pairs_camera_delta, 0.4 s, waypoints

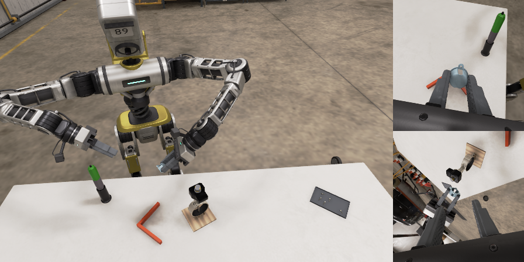R -289 75 795, 81 48 34, -49 21 85, 43. L -116 126 846, -73 64 24, -17 -51 84, 26. Base. Camera 944, -3 -76 -65

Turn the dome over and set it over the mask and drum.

R: position x=-12 y=-12 z=-15 rotation rx=-9.8 ry=-7.7 rz=+16.5 | L: position x=+62 y=+26 z=+2 rotation rx=+1.5 ry=+25.2 rz=-15.3 grip=-26 | base forward=+0 left=+0 turn_left=+0.0
